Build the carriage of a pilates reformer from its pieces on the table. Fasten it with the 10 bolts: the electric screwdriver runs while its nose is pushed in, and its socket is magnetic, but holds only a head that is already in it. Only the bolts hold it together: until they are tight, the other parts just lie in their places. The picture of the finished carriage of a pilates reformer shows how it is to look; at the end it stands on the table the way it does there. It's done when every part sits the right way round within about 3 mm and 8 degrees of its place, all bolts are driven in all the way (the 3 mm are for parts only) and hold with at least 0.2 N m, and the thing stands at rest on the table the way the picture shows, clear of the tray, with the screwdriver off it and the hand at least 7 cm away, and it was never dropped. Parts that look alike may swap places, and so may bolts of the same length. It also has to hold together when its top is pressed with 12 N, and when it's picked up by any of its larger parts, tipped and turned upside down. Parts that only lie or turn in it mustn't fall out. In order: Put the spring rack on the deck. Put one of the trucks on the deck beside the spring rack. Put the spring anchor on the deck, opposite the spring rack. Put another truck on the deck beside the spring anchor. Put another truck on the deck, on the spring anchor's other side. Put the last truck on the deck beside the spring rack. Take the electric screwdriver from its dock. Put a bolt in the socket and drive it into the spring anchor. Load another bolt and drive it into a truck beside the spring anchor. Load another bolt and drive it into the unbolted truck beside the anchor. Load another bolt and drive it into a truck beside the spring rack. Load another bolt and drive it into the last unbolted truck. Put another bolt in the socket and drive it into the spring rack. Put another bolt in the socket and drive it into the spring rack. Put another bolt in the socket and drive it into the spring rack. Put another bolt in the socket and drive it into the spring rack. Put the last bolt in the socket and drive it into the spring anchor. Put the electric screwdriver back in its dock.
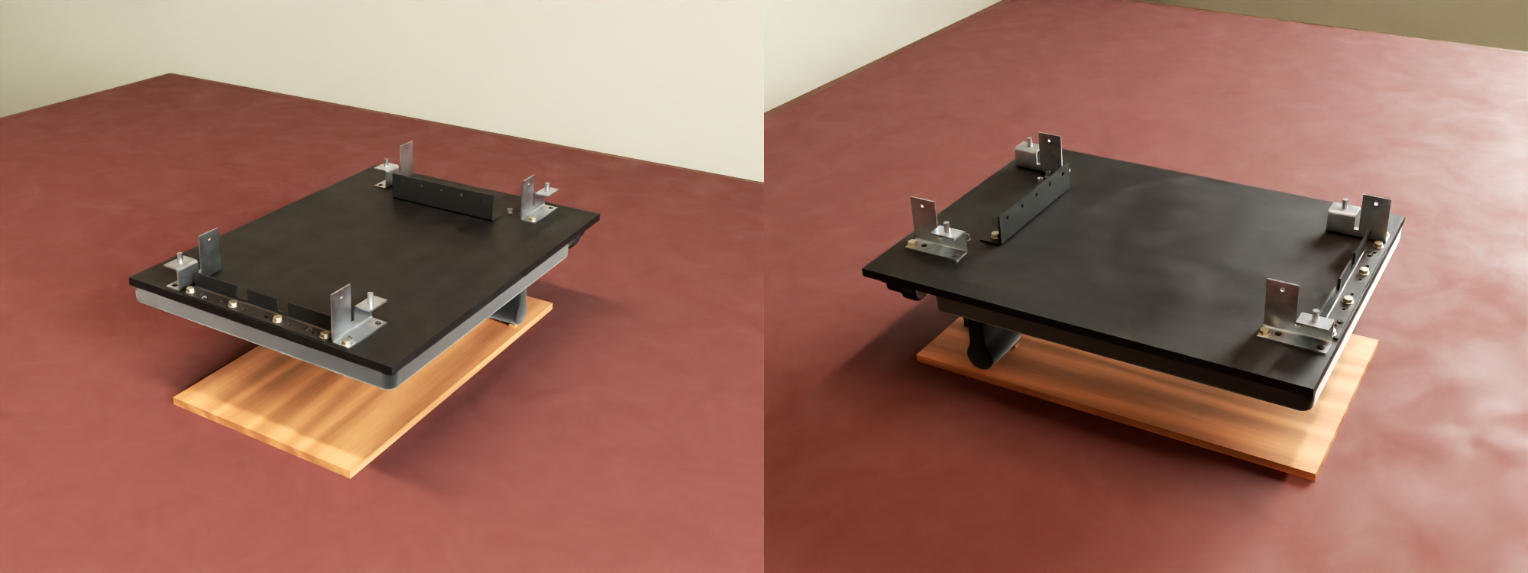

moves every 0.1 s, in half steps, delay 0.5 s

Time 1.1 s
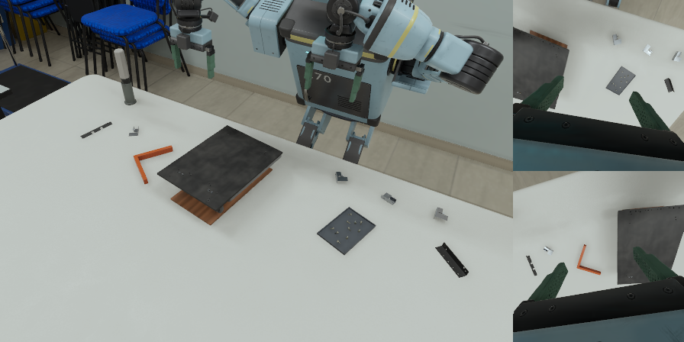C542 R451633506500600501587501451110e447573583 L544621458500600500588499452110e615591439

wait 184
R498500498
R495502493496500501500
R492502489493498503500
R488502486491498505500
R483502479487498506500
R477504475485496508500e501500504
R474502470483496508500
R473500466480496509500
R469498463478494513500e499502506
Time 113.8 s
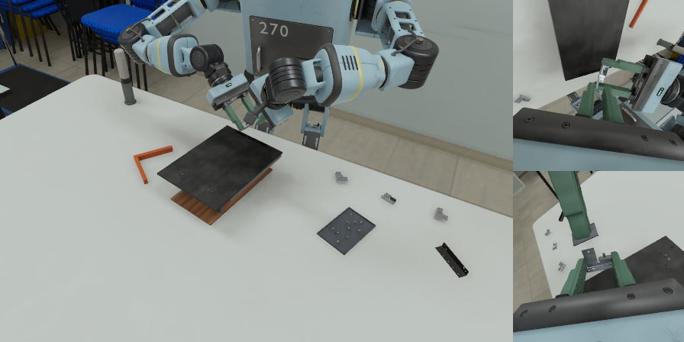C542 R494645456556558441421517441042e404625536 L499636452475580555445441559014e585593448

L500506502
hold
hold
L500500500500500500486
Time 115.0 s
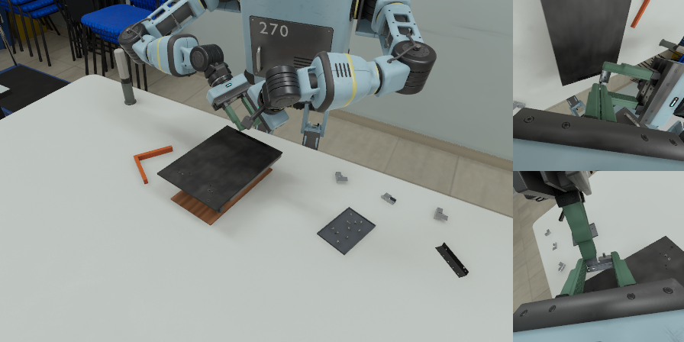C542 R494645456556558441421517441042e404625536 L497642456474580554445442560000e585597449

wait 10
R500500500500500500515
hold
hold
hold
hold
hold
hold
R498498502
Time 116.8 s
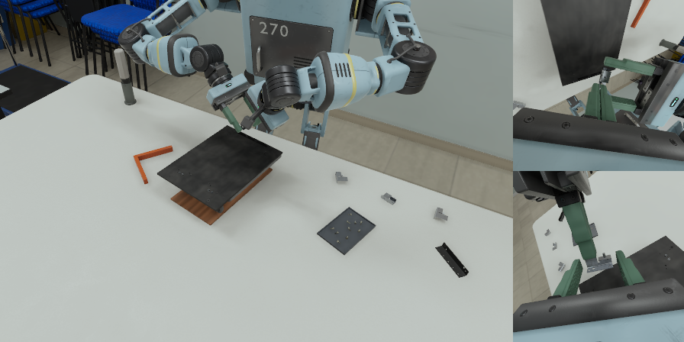C542 R494645456556558441421517441057e404625536 L497642456474580554445442560000e585597449

R495494507
R486486514 L500496498
R475478523 L501490494
R463476533503498505500 L503482490
R448482537506496511500 L506474487500502500500
R430492536511494520500 L509466481495508503500
R420504537516494527500 L510466483491516507500
R418510535518492529500 L511480494484530514500
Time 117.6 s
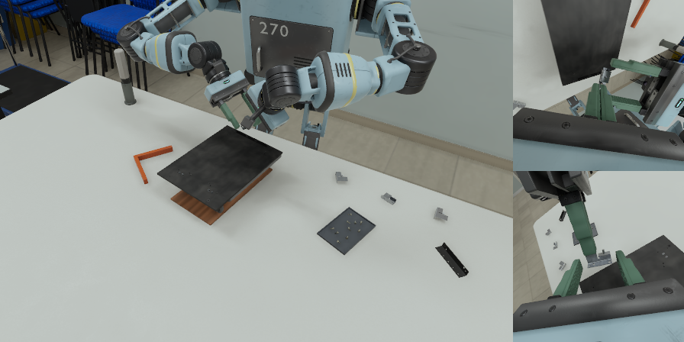C542 R492643458556558441421517441057e403624538 L498642456474580554445442560000e585597449

R419514533520490529500 L509498505477546523500
R410518536524490532500e480456525 L510514518472560528500
R403518541525488534500 L507524523467570530500
R401518544525486534500 L506528525465574529500
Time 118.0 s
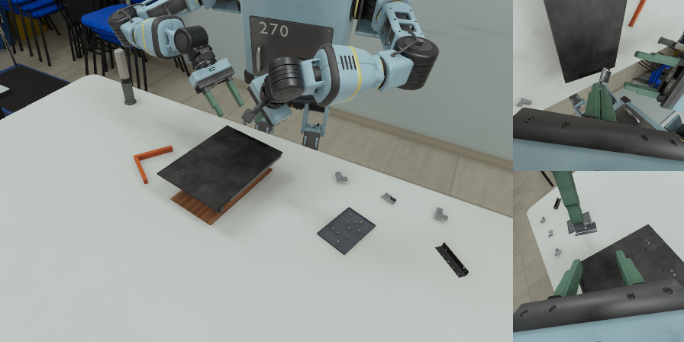C542 R479640466551568447421512440057e395616545 L499635452475581553449442563000e585594448

R403518545526486532500 L506528525468576528500
R405518541528488532500 L507530523470578524500
R406518539528488532500 L505530523471580522500e496502499
R412516536526488528500 L505528523471580520500
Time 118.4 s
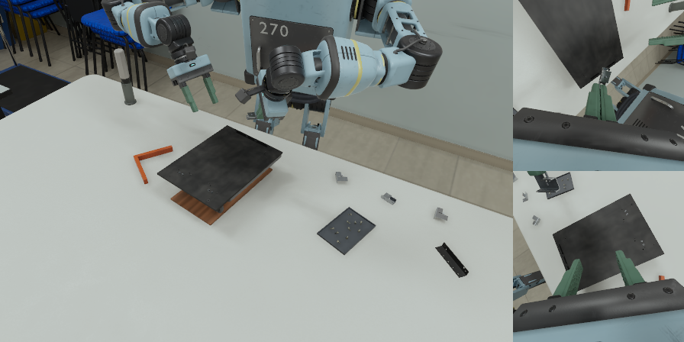C542 R460643474536585462424504435057e390606552 L501636454479586546488451586000e587593448

R422514533525488526500 L506528525471582518500
R444510524518492519500 L506528527474582514500
R466506513510494512500 L506530525474582510500
R483502506 L507530523477584509500
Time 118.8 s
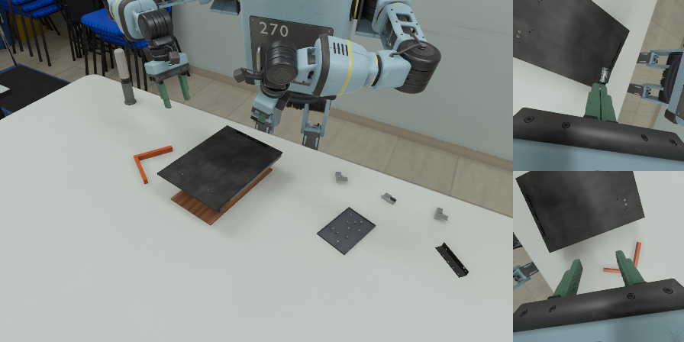C542 R439647484517597483430500428057e388600558 L502643459485593535548476584000e587596448

R494500501502500502500 L506526525479582505500
L506524525481578503500
L503522521484572502500
L503526519484568500500
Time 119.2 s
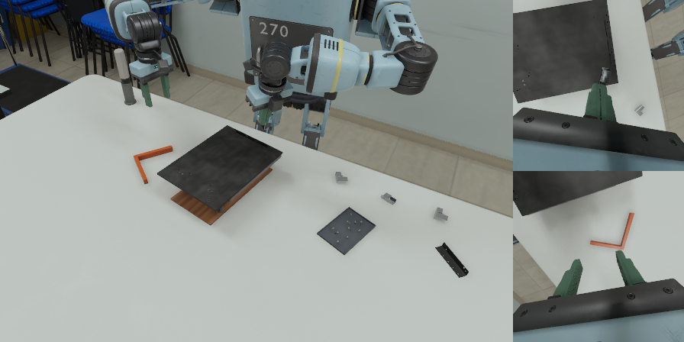C542 R424650490502600499436501423057e387599559 L503649465491597522591499542000e586597448

L503532519486564498500
L504540513490548497500e484504502
L503548507494530497500
L502550502496514499500
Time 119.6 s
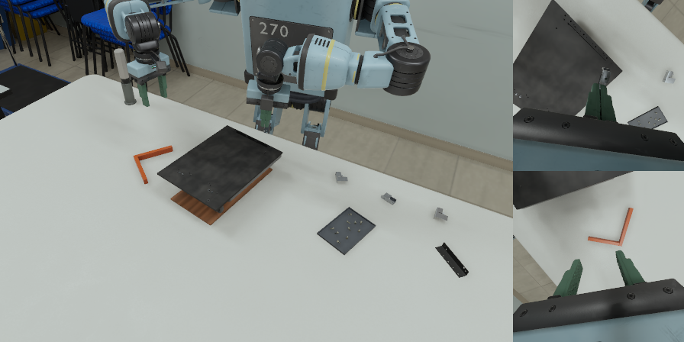C542 R423650491501600500437501423057e387598559 L504655470497599510598505482000e583598449

L502548502
L500534500
L498520500
L498510500
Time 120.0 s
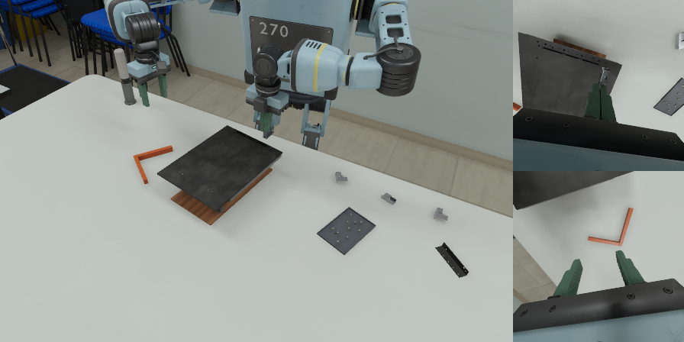C542 R423650491501600500437501423057e387599559 L505662474500600501582500443000e578599449

hold
hold
hold
hold
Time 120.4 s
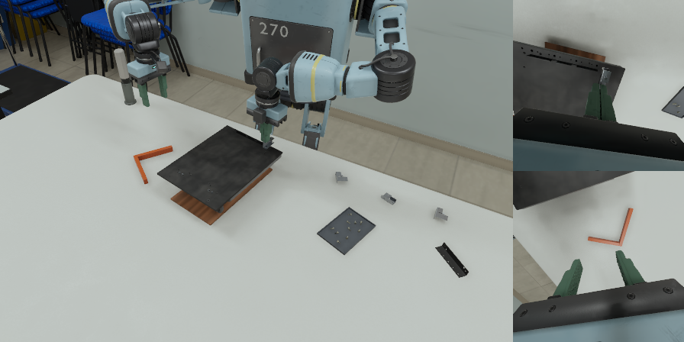C542 R423650491501600500437501423057e387599559 L505671474500600500580499440000e578603450

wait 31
L500502498
L502504498
L502508500502500498500
L502512500
L502512498
L502512498502502500500
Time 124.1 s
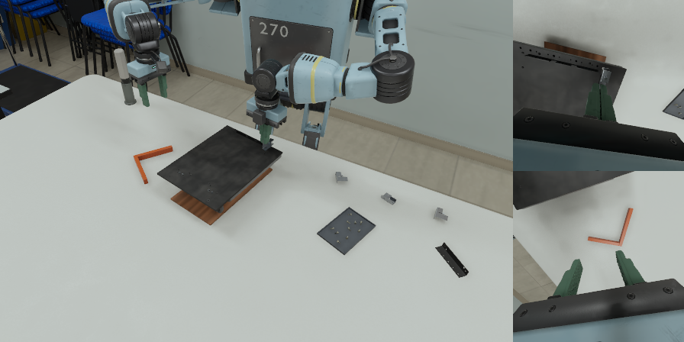C542 R423650491501600500437501423057e387599559 L505672474500600500580500440000e577604450

L500510500
L500506500
hold
L500504500
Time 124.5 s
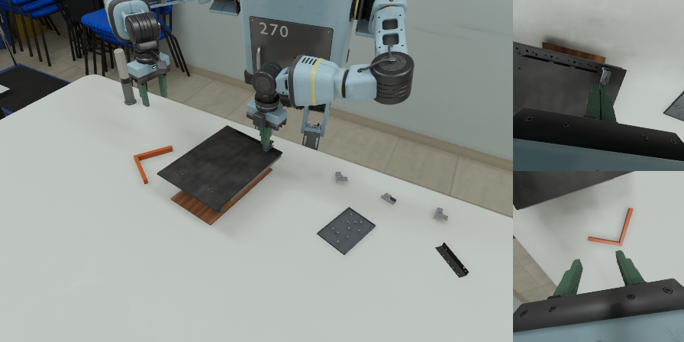C542 R423650491501600500437501423057e387599559 L505674474501600501580500440000e577605450

hold
hold
hold
hold
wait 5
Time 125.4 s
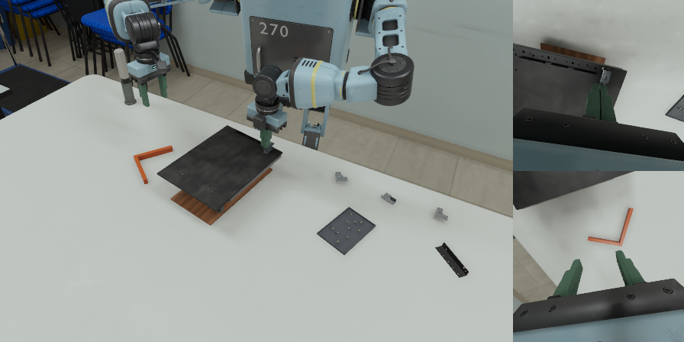C542 R423650491501600500437501423057e387599559 L506676473501600502579500439000e578606451

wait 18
L498504500500498500500
L496504501
hold
L496504501
L498504502
hold
hold
L502502500
hold
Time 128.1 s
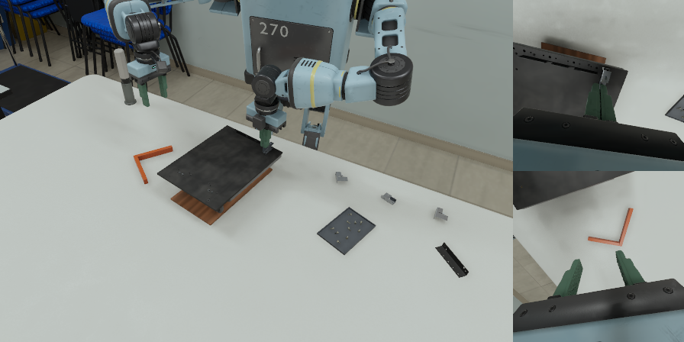C542 R423650491501600500437501423057e387599559 L505676474501600501580500440000e577606451

L500502502
hold
hold
hold
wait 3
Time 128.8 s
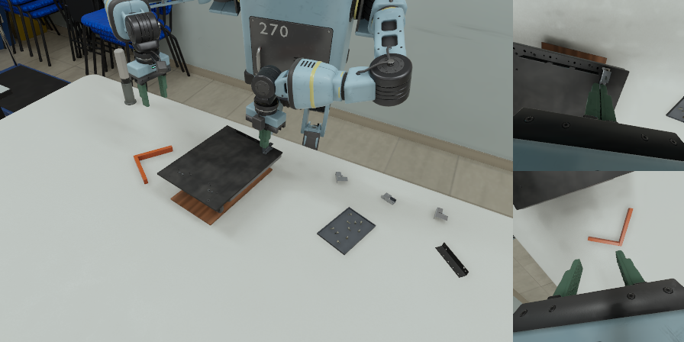C542 R423650491501600500437501423057e387599559 L505676474501600501580500440000e577606451

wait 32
L500504500500500500514
L500504500500500500511
L500500500
hold
hold
hold
hold
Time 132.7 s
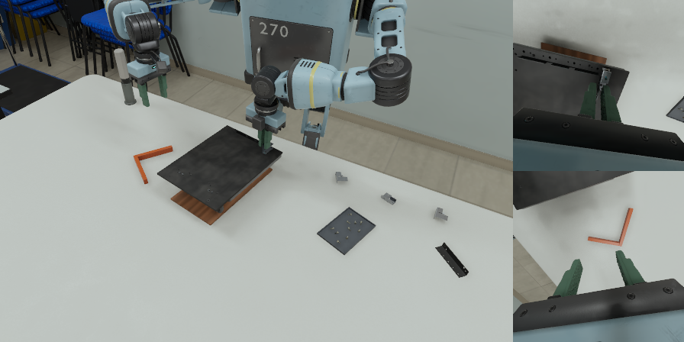C542 R423650491501600500437501423057e387599559 L505677474501600501580500440014e577606451

L500498500
L500492500
L500484500
L500474500
L500460500
L503448496500498500500
L512446490500492500500
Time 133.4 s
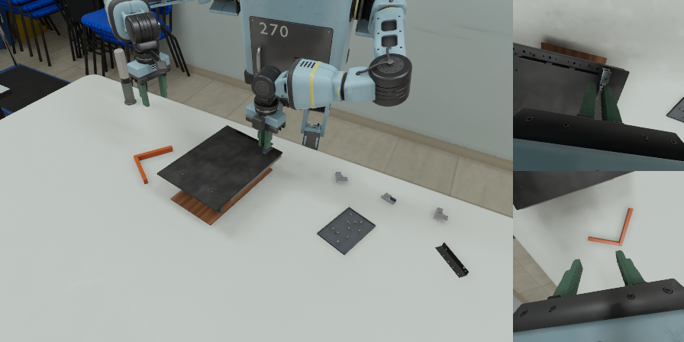C542 R423650491501600500437501423057e387599559 L505676474501600501580500440011e577606451

L529454482500482498540
L547472470500468498540
L563492458500458500540
L574508452500452500540
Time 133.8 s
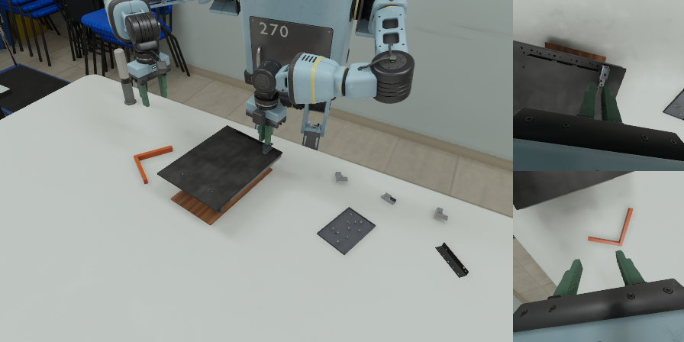C542 R423650491501600500437501423057e387599559 L505670474501600501580500440011e577603450

L578514449500448500540
L580514447500446498540
L580514447498446498540
L580516447498448500500e580496522
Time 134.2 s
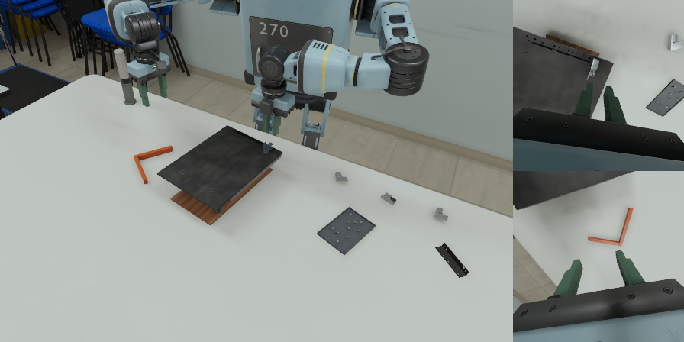C542 R423650491501600500437501423057e387599559 L511661470501600501588499452027e585598449

L580516449500448500500
L580514449500446500500
L580514449498446500500
L580516449498448498500
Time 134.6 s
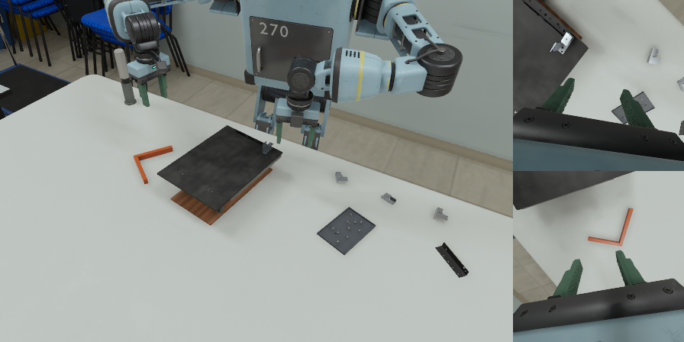C542 R423650491501600500437501423057e387599559 L528663458501600502599499489084e604599450

L580516449500448498500
L583516445500448500500
L583516443498446500500
L580514447498446500500
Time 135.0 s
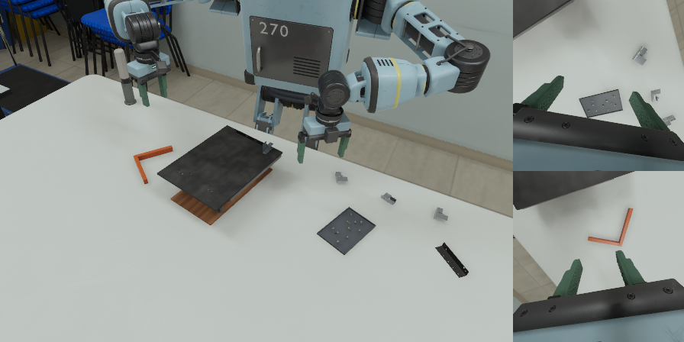C542 R423650491501600500437501423057e387598559 L546666446500600501595499530110e621598455

L578514447498448500500e531492523
L581514445500448500500
L581514443500446500500
L582518447498446500500
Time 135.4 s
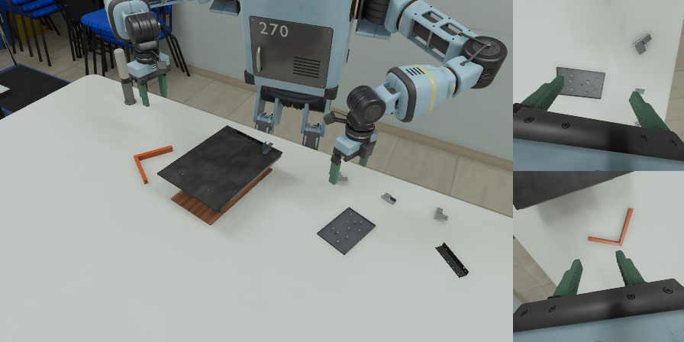C542 R423650491501600500437501423057e387598559 L564670435500600501576499565110e634599462

L582518447498446498500
L580514447498448500500
L578514447498450500500
L576518448500454500500
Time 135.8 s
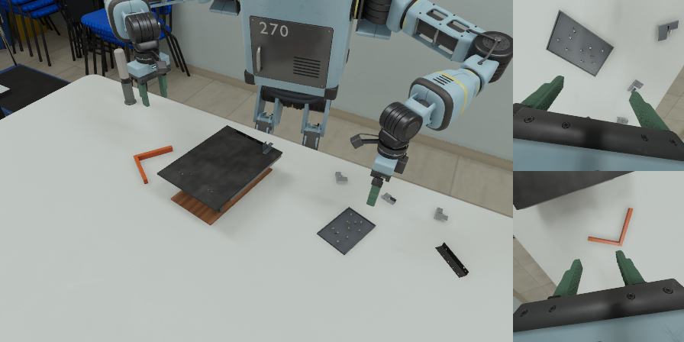C542 R423650491501600500437501423057e387598559 L582673423500600501544499590110e641598467

L567524453500460500500
L561528458498472500500
L552532463498484500500
L547536468
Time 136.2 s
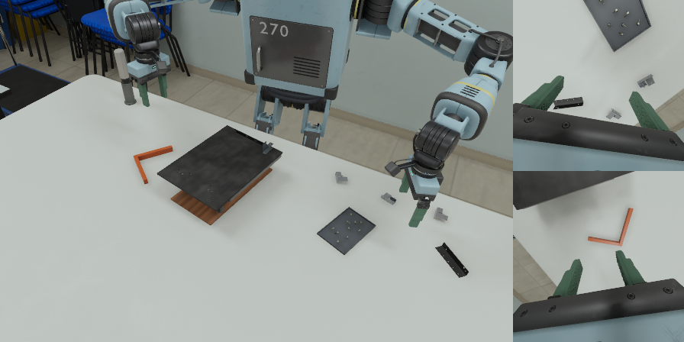C542 R423650491501600500437501423057e387598559 L600676411500600500504500600110e644599470

L544536472
L542536474
L534530477
L524520485
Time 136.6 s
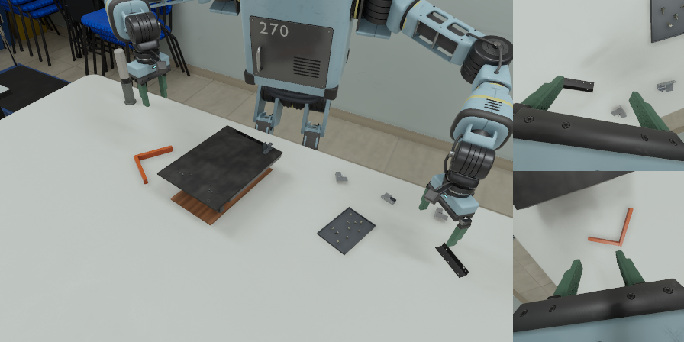C542 R423650491501600500437501423057e387598559 L615681400499600500474500596110e641602468

L513512492
hold
hold
hold
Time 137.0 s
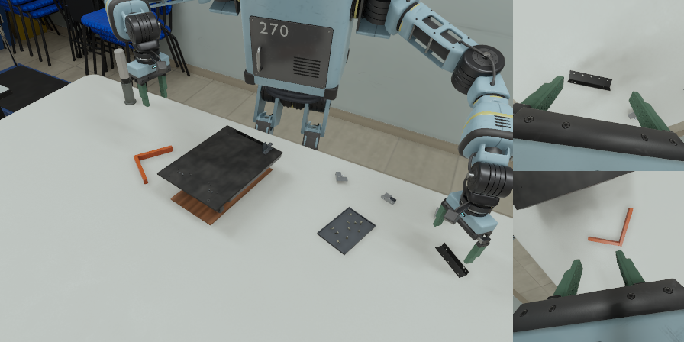C542 R423650491501600500437501423057e387598559 L625689394499600500471500596110e635607465

L502500500
hold
hold
hold
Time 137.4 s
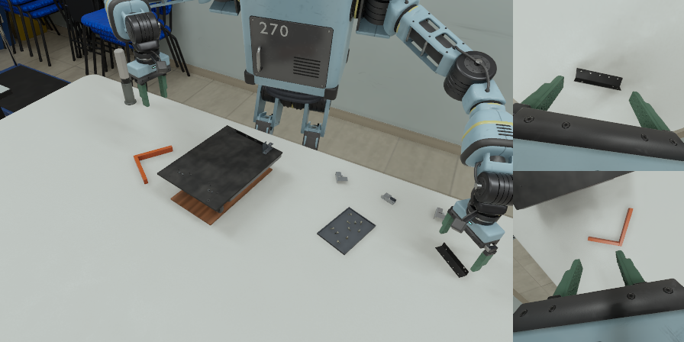C542 R423650491501600500437501423057e387598559 L629692392500600500471500596110e632609463

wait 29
L500504500
L500510500
L502522502500498500500
L501532504
L501538504
L502538502
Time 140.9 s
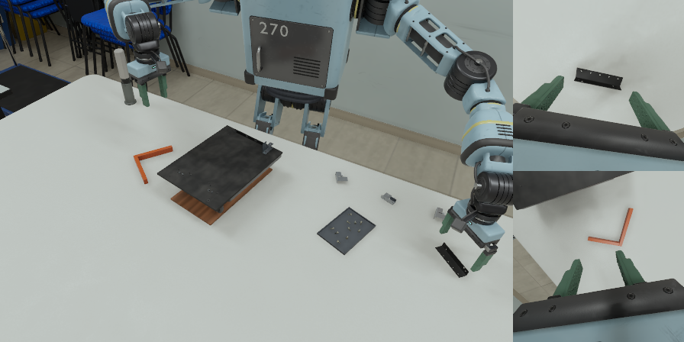C542 R423650491501600500437501423057e387598559 L629693392500600500471500596110e632609464

L502532500500500498500
L500524500
L500514500
L502506500
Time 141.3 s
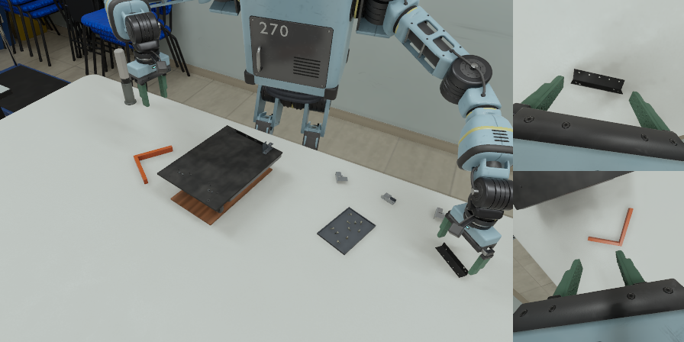C542 R423650491501600500437501423057e387598559 L629698392500600500470500596110e630612463

L502502500
hold
L498500500500500500460
L500500500500500500460
